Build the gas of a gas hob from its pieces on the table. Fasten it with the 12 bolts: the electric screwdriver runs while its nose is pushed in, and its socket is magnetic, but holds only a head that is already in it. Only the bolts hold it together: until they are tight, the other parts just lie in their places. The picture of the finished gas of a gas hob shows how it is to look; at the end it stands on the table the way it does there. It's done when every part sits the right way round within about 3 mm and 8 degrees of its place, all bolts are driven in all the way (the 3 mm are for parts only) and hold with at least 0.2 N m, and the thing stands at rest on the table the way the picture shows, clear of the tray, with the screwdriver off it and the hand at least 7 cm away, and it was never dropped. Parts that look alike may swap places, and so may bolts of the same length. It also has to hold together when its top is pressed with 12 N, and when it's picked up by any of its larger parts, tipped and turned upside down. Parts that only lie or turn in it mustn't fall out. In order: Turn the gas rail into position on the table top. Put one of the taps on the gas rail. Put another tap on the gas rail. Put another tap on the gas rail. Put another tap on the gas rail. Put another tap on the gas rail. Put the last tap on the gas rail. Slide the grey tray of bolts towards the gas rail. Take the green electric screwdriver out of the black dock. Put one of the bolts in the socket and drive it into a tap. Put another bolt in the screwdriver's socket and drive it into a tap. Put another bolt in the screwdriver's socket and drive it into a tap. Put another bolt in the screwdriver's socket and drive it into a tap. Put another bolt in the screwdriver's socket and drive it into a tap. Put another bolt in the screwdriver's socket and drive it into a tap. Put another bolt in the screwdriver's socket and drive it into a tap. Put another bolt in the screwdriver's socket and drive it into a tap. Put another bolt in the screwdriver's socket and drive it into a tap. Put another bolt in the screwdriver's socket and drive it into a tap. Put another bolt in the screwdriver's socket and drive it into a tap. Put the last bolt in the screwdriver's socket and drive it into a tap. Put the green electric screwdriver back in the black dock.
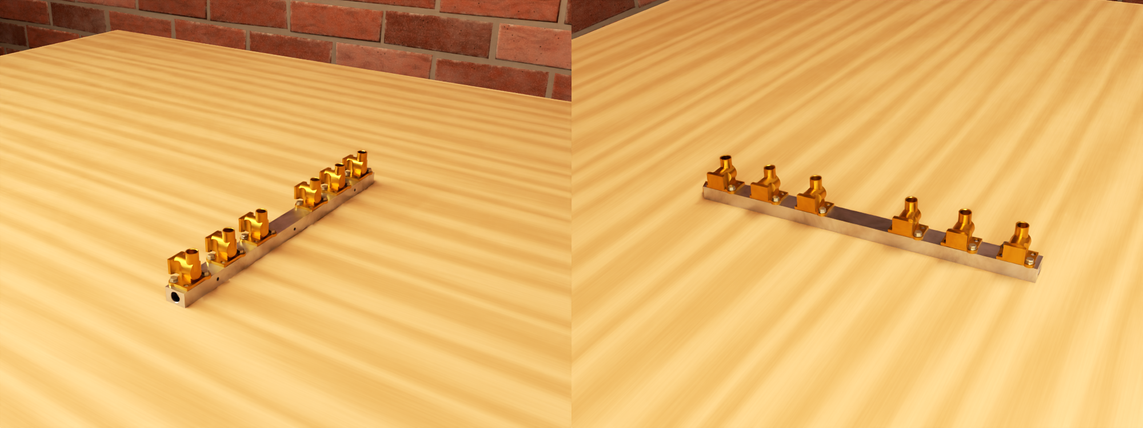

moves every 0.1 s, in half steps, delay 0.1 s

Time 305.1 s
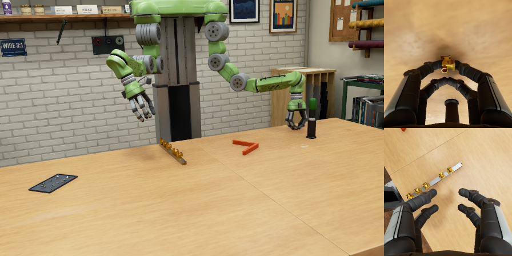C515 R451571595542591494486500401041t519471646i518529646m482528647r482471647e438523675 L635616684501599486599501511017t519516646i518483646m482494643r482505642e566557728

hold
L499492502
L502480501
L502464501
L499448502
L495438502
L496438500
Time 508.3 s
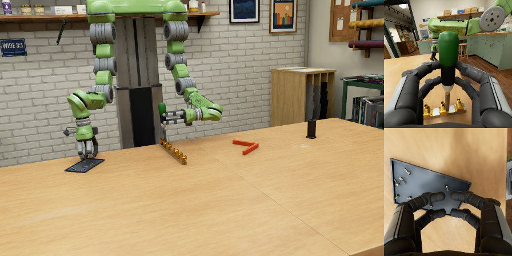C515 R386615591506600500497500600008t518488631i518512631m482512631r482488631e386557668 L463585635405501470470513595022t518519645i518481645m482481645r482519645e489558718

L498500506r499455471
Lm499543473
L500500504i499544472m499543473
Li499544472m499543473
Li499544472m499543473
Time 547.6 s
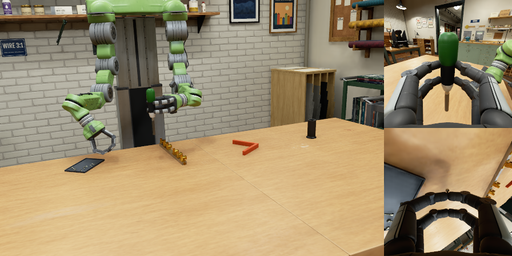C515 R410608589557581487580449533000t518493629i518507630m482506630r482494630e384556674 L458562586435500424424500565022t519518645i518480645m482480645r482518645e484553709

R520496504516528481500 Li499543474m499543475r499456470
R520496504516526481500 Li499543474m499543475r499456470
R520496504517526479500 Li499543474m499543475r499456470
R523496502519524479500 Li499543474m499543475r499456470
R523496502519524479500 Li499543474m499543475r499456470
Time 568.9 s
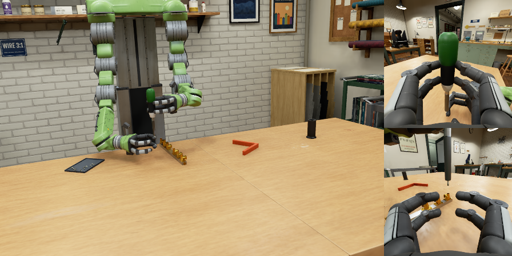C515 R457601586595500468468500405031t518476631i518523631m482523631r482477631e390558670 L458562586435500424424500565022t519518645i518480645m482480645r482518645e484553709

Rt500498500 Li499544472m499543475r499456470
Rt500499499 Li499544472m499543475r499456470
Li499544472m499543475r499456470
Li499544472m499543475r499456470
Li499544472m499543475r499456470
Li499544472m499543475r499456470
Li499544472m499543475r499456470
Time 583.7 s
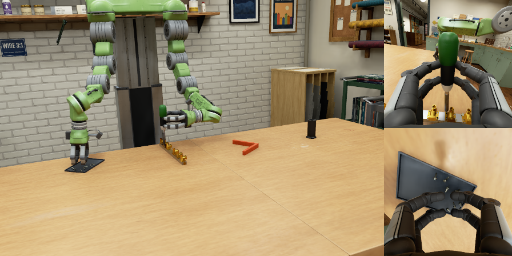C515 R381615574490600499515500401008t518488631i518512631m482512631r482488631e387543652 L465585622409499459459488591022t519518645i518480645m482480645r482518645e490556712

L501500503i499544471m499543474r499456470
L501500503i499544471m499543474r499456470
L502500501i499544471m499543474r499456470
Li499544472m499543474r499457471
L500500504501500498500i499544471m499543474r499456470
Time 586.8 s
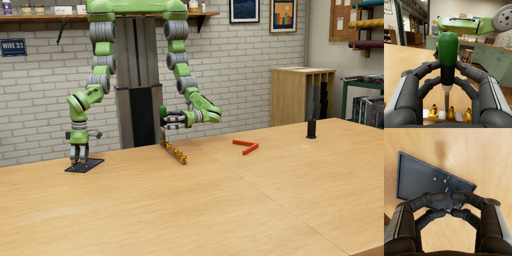C515 R381615574490600499515500401008t518488631i518512631m482512631r482488631e387543652 L465586623409499459459490591022t519518645i518480645m482480645r482518645e490556713

L495498513487500495500i499544472m499543474r499456471
L496498511489500496500i499544472m499543474r499456471
L496498509491500496500i499544471m499543474r499456470
Li499544471m499543474r499456470
Li499544471m499543474r499456470
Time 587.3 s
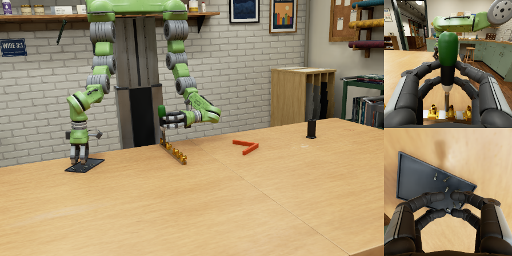C515 R381615574490600499515500401008t518488631i518512631m482512631r482488631e387543652 L464586626409499459459500591022t519518645i518480645m482480645r482518645e489557716

L499498502i499544471m499543474r499456470
Li499544471m499543474r499456470
Li499544471m499543474
Li499544471m499543474
Li499544471m499543474
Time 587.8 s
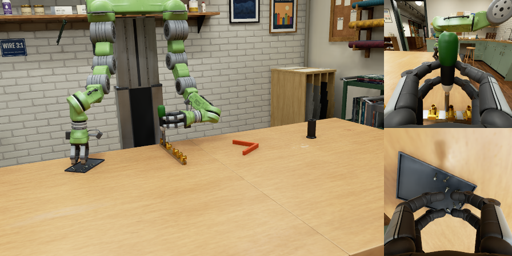C515 R381615574490600499515500401008t518488631i518512631m482512631r482488631e387543652 L464586626409499459459500591022t519518645i518480645m482480645r482518645e489557716

L501500503497500501500m499543474
L501504503m499543474
L500506504i499544471m499543474
L500508504i499544471m499543474r499456470
L500508504i499544471m499543474r499456470
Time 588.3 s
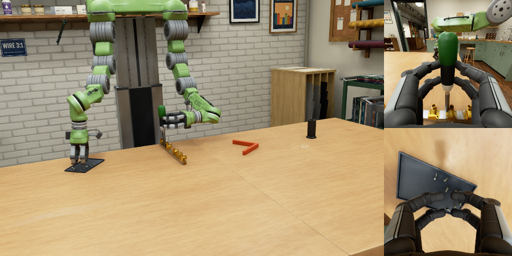C515 R381614575490600499515500401008t518488631i518512631m482512631r482488631e387543652 L464587626409498459459501591022t519518645i518480645m482480645r482518645e489557715

L501508503m499543474
Lm499543474r499456470
L499506504m499543474r499456470
L499506504r499456470
L499508504m499543474r499456470
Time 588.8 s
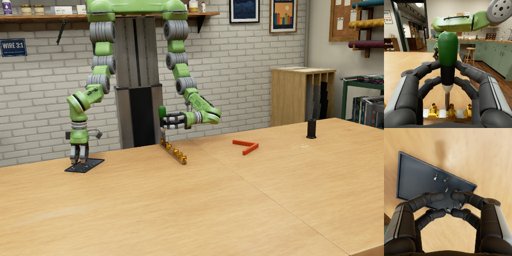C515 R381615575490600499515500401008t518488631i518512631m482512631r482488631e387543652 L464587626409498459459501591022t519518645i518480645m482481645r482518645e489557715

hold
hold
hold
hold
hold
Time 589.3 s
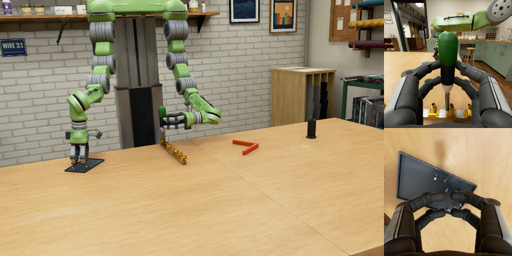C515 R381615575490600499515500401008t518488631i518512631m482512631r482488631e387543652 L464587626409498459459501591022t519518645i518480645m482481645r482518645e489557715

L500506504
hold
hold
L499506504
hold
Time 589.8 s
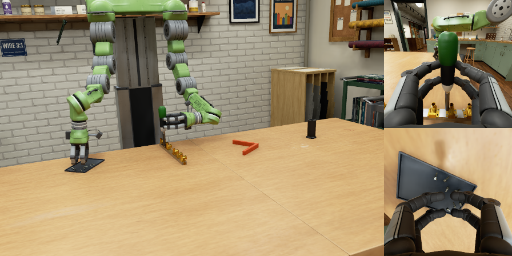C515 R381615575490600499515500401008t518488631i518512631m482512631r482488631e387543652 L464588626409498459459501591022t519518645i518480645m482481645r482518645e489557715

L499508504
hold
hold
hold
hold
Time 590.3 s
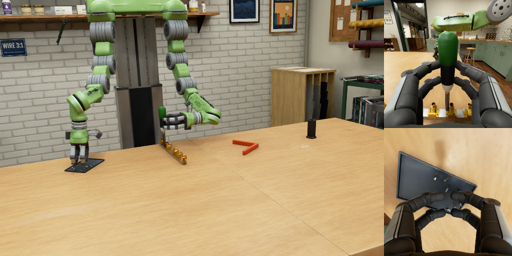C515 R381615575490600499515500401008t518488631i518512631m482512631r482488631e387543652 L464588626409498459459501591022t519518645i518480645m482481645r482518645e489557715

hold
L501508503
hold
hold
hold
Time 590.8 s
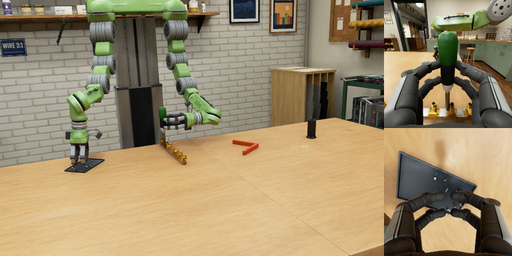C515 R381614575490600499515500401008t518488631i518512631m482512631r482488631e387543652 L464588626409498459459501591022t519518645i518480645m482481645r482519645e490557714

hold
hold
hold
hold
hold
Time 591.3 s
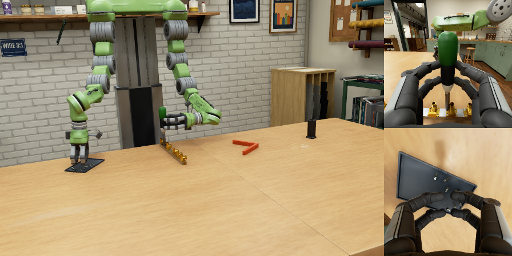C515 R381615575490600499515500401008t518488631i518512631m482512631r482488631e387543652 L464588626409498459459501591022t519518645i518480645m482481645r482519645e490557714

hold
hold
hold
hold
Li500542475m500540478
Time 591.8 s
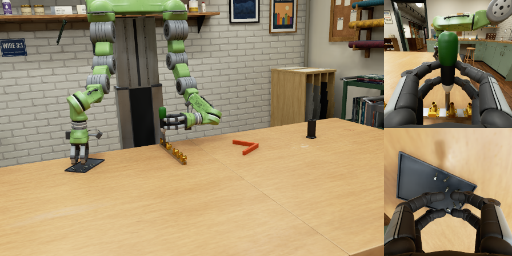C515 R381615575490600499515500401008t518488631i518512631m482512631r482488631e387543652 L464588626409498458458501591022t519519646i518482644m482482644r482520646e490557714

Lt499467481i500540477m500538480r500453468
Lt499467481m500539478
Lt499468482i500543474m500541477
Li500544473m500542476r500455469
Lm500542475
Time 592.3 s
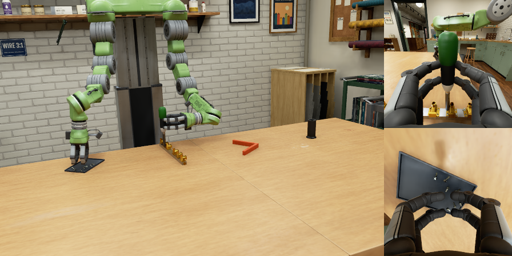C515 R381614575490600499515500401008t518488631i518512631m482512631r482488631e387543652 L464588626409498459459501591022t519518645i518481645m482481645r482519646e490557714

hold
hold
hold
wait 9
L500500504
L500496504
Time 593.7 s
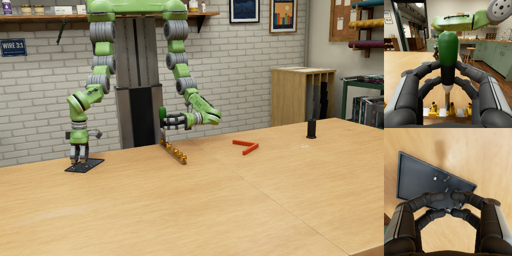C515 R381614575490600499515500401008t518488631i518512631m482512631r482488631e387543652 L464588626409498459459501591022t519518645i518481645m482481645r482519646e490557714

L501496498506500502500
L504498489513500505500
L510500480521500508500
L514502475526500510500
L512502475530500512500
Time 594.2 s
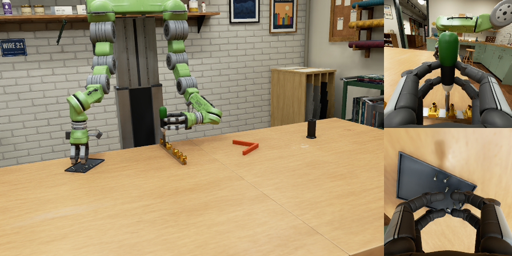C515 R381615574490600499515500401008t518488631i518512631m482512631r482488631e387543652 L466588623409499459459488590022t519518645i518481645m482481645r482519645e492556711

L508504473529500513500
L509504478524500511500
L508504486517500507500
L505492493510500502500
L501476498
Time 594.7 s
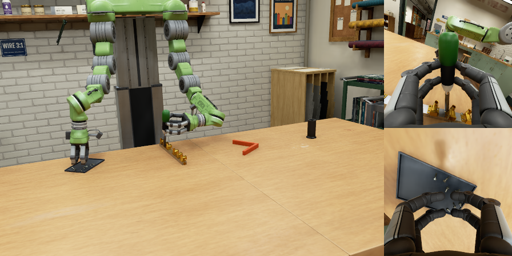C515 R381615574490599499515500401008t518488631i518512631m482512631r482488631e387543652 L468589617409499459461467586022t518518645i518481645m482481645r482519645e494553704

L498456495498498499500
L494444489496494499500
L489446474491488495500m499543475
L483452455487482490500m499543475
L481456443483476489500m499543475
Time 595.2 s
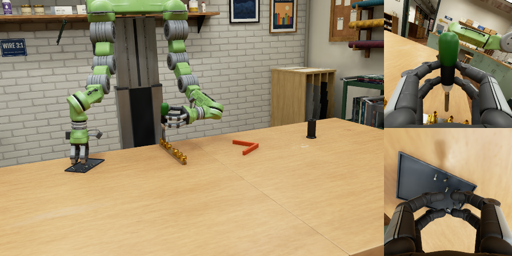C515 R381615574490600499515500401008t518488631i518512631m482512631r482488631e387543652 L467579613411500455457468584022t518518645i518481645m482480645r482518645e492553708

L481460443481474488500i499544473m499543475r499456470
L481464445481474488500i499544473m499543475r499456470
L481464445481474488500i499544473m499543475r499456470
L484464449483476489500i499544473m499543475r499456470
L486466454485478490500i499544473m499543475r499456470
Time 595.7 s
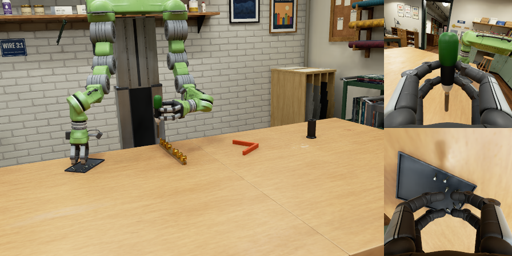C515 R381615574490599499515500401008t518488631i518512631m482512631r482488631e387543652 L461568596424500435435488575022t518518645i518481645m482480645r482518645e487553709

L487472461487480490500t501469483i499544473m499543475r499456470
L489476468490484492500i499544473m499543475r499456470
L490482477491488495500i499544473m499543475r499456470
L493486484493492495500t500469483i499544473m499543475r499456470
L497492492i499544473m499543475r499456470
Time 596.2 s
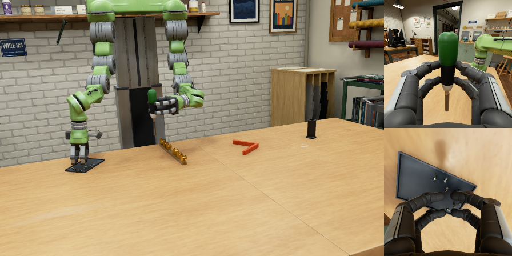C515 R381615574490600499515500401008t518488631i518512631m482512631r482488631e387543652 L459562586433499426426499567022t519518645i518480645m482480645r482518645e485553709

Li499544473m499543475r499456470
Li499544473m499543475r499456470
Li499544473m499543475r499456470
Li499544473m499543475r499456470
Li499544473m499543475r499456470
Li499544473m499543475r499456470
Li499544473m499543475r499456470
Li499544473m499543475r499456470
Li499544473m499543475r499456470
Li499544473r499456470
Li499544473r499456470
Li499544473r499456470
Li499544473r499456470
Li499544473r499456470
Li499544473r499456470
Li499544473r499456470
Li499544473r499456470
Li499544473r499456470
Li499544473r499456470
Li499544473m499543474r499456470
Li499544473m499543474r499456470
Li499544473m499543474r499456470
Li499544473r499456470
Li499544473r499456470
Li499544473m499543474r499456470
Li499544473m499543474r499456470
Li499544473m499543474r499456470
Li499544473m499543474r499456470
Li499544473m499543474r499456470
Li499544473m499543474r499456470
Li499544473m499543474r499456470
Li499544473m499543474r499456470
Li499544473m499543474r499456470
Li499544473m499543474r499456470
Li499544473m499543474r499456470
Li499544473m499543474r499456470
Li499544473m499543474r499456470
Li499544473m499543474r499456470
Li499544473m499543474r499456470
Li499544473m499543474r499456470
Li499544473m499543474r499456470
Li499544473m499543474r499456470
Li499544473m499543474r499456470
Li499544473m499543474r499456470
Li499544473m499543474r499456470
Li499544473m499543474r499456470
Li499544473m499543474r499456470
Li499544473m499543474r499456470
Li499544473m499543474r499456470
Li499544473m499543474r499456470
Li499544473m499543474r499456470
Li499544473m499543474r499456470
Li499544473m499543474r499456470
Li499544473m499543474r499456470
Li499544473m499543474r499456470
Li499544473m499543474r499456470
Li499544473m499543474r499456470
Li499544473m499543474r499456470
Li499544473m499543474r499456470
Li499544473m499543474r499456470
Li499544473m499543474r499456470
Li499544473m499543474r499456470
Li499544473m499543474r499456470
Li499544473m499543474r499456470
Li499544473m499543474r499456470
Li499544473m499543474r499456470
Li499544473m499543474
Li499544473m499543474
Li499544473m499543474
Li499544473m499543474
Li499544473m499543474
Li499544473m499543474
Li499544473m499543474
Lm499543474
Lm499543474
Lm499543474
R503504503
R505514504499500502500
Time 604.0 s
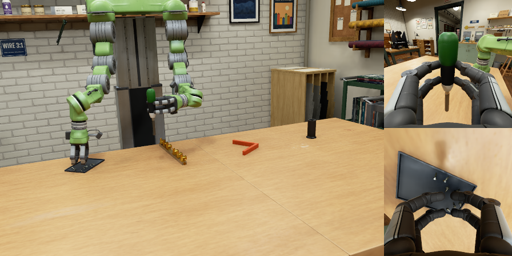C515 R381615574490600499515500401008t518488631i518512631m482512631r482488631e387543652 L458562585434499425425501566022t519518645i518481645m482480645r482518645e484553708

R505518504
R503516503
R501508503
R501502503
R500498506
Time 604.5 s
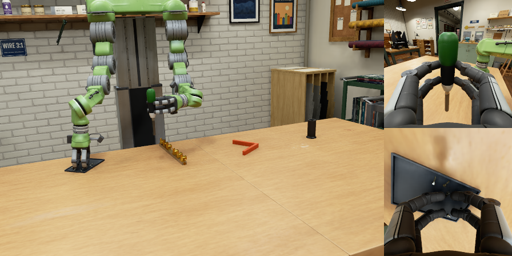C515 R382619575489599499515501401008t518488631i518512631m482512631r482488631e387544652 L458562585434499425425501566022t519518645i518481645m482480645r482518645e484553708

R499500513
R498500516
R497498518
R499488513500498500500
R500474504500494500500
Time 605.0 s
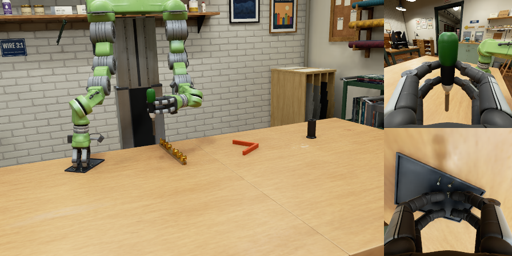C515 R381619577489599499515500401008t518488631i518512631m482512631r482488631e387545655 L458562585434499425425501566022t519518645i518481645m482480645r482518645e484553708

R498472493501478498500
R496482483501454496500
R493490480501442496500
R491492484501444498500
R492492488501456498500
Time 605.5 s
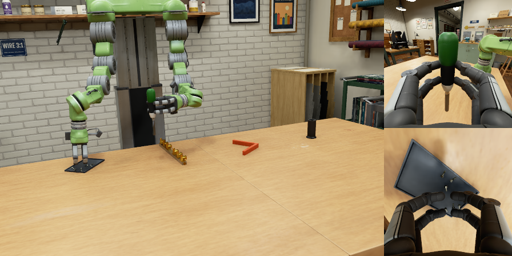C515 R381615574492600497542500409008t518488631i518512631m482512631r482488631e386544654 L458562585434499425425501566022t519518645i518481645m482480645r482518645e484553708

R497494492501470498500
R500494496500484500500
R499496502
R500498504500498500500
hold
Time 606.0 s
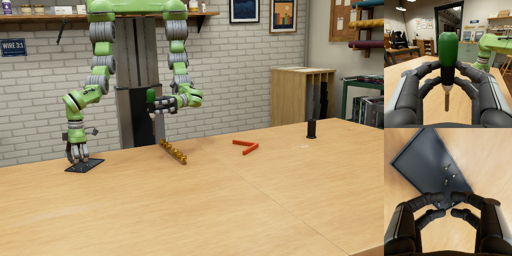C515 R379614572493600496563501422008t518488631i518512631m482512631r482488631e385543652 L458562585434499425425501566022t519518645i518481645m482480645r482518645e484553708

hold
R499498502
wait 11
Lm500543473
hold
hold
hold
hold
hold
hold
hold
hold
hold
hold
R505504508
R511514515498504499500
R513522516
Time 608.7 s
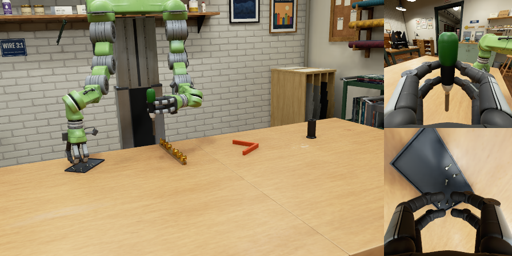C515 R380614572494600496563500422008t518488631i518512631m482512631r482488631e385544652 L458562585434499425425501566022t519518645i518481645m482480645r482518645e484553708

R508524512
R505522508
R504518506
R503510503
R503508503500502500500
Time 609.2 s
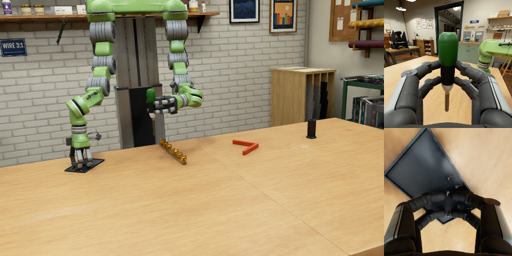C515 R381620574494600495561500421007t518488630i518511630m482512631r482488631e386546654 L458562585434499425425501566022t519518645i518481645m482480645r482518645e484553708

hold
Rt500503501i500498501m500496500r500504500 Lr500456471
Rt500504501i500496501m500495500r500505500
R500506504m500495500r500505500
Rt500503502i500496502m500495500r500505500
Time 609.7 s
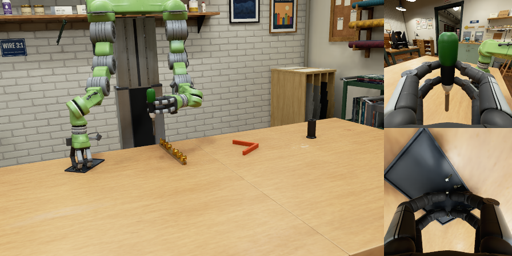C515 R382620574494600495561499421002t518491629i518509629m482510631r482490631e386546654 L458562585434499425425501566022t519518645i518481645m482480645r482518645e484553708

Ri500497502m500496500r500504500
Rt500498501i500500501m500499499r500502499
R500506506t500500499i500497498m500496497r500504497
R500500506t500501498i500496497m500495496r500505496
R498492506
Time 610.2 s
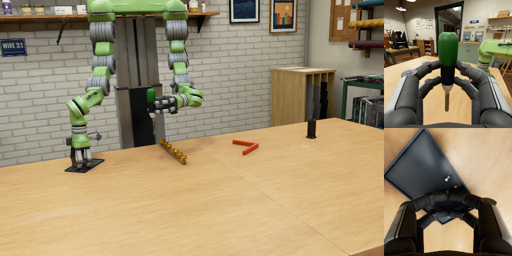C515 R382620574494600495561499421000t518493630i518507630m482507631r482493631e386546654 L458562585434499425425501566022t519518645i518481645m482480645r482518645e484553708

R498482506t500502499i500496498m500494497r500505497
R499474504t500503499i500495498m500494497r500506497
R499474504t500503498i500495497m500493496r500507496
R499478502t500504498i500493497m500492496r500508496
Ri500493496
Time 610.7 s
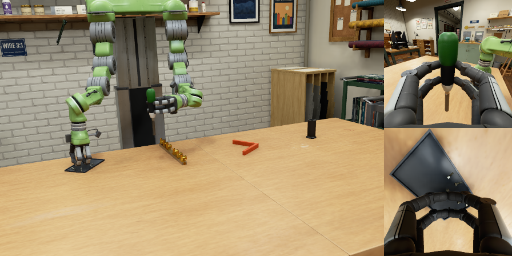C515 R381616575494600495561500421000t518493630i518506630m482506630r482494630e386545655 L458562585434499425425501566022t519518645i518481645m482480645r482518645e484553708

hold
R501498503t500505497
hold
hold
hold
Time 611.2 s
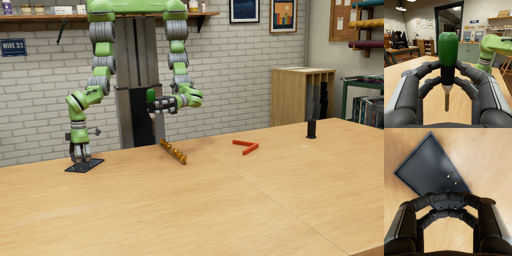C515 R381615575494600495561500421000t518493630i518506630m482506630r482494630e386545655 L458562585434499425425501566022t519518645i518481645m482480645r482518645e484553708

hold
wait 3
R501490503
R504476501
R516474504499506491500
R531482508498512478500
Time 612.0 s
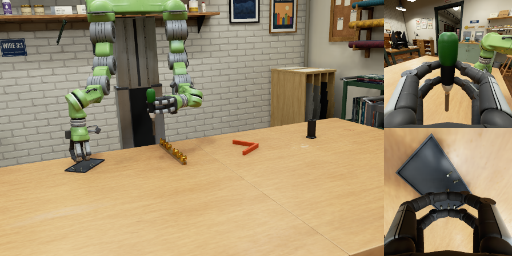C515 R382612575494600495561499420000t518493630i518506630m482506630r482494630e386545655 L458562585434499425425501566022t519518645i518481645m482480645r482518645e484553708

R539490509496516471500
R542494512498516467500
R545494511496518466500
R547496512496518466500
R547496512496516466500
